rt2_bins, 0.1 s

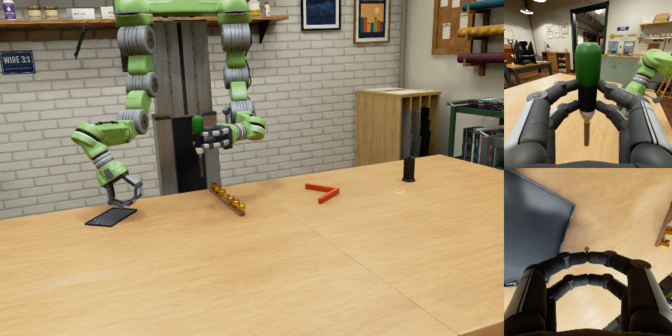R 500 -316 807, 28 42 -86, 14 87 47, 0, tips 18 -7 130, 18 6 130, -18 6 130, -18 -6 130. L 547 -97 998, 46 -89 1, -89 -46 -1, 21, tips 19 18 145, 18 -19 145, -18 -19 145, -18 18 145. Base. Camera 1858 -417 1242, -91 34 -25, 36 93 -5

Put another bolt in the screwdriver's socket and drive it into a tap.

0 129 133 129 138 130 118 255 128 128 128 128 128 128 128 128 128 128 128 128 128 128 128 128 128 128 242 128 128 128 128 128 128 128 128 128 128 128 128 128 128 128
